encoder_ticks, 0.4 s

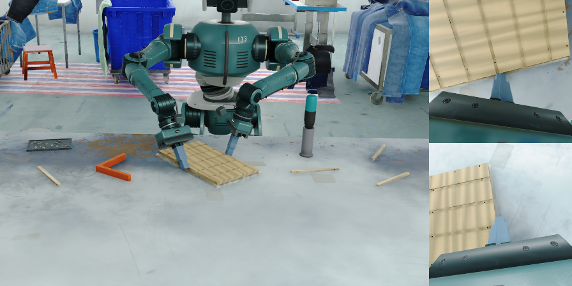R joints 86 25 -100 52 -77 44 -17, 705 -153 21, 45 35 -82, 63 -77 2, 0. L joints 90 10 -102 59 -74 66 -34, 583 -4 22, 6 -29 -95, -98 -19 0, 0. Torso joints 256. Base. Camera 2323 -132 705, -94 4 -35, 3 100 3
3030,2331,906,2640,1171,2553,1860,0,3077,2162,889,2718,1204,2796,1666,0,256,0,0,2048

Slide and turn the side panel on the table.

3006,2341,960,2654,1234,2605,1696,0,3107,2178,851,2874,1147,2723,1923,1,256,0,0,2048
